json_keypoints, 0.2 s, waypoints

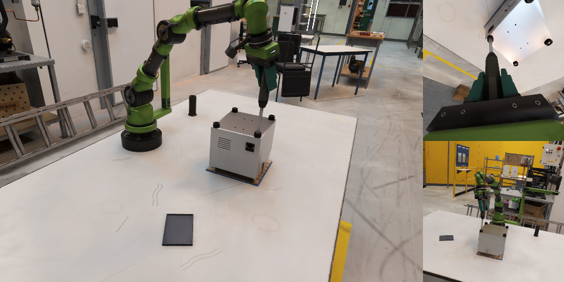R 519 -21 351, 19 30 -93, -84 54 0, 33. Camera 752 -830 563, -40 80 -45, 88 47 5
{"arm": {"points": [496.4, -56.9, 462.9, 541.7, -35.1, 350.7, 496.7, -6.3, 350.9]}}

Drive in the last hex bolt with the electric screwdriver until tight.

{"arm": {"points": [497.3, -57.5, 460.4, 528.2, -27.4, 347.9, 511.0, -16.3, 348.0]}}
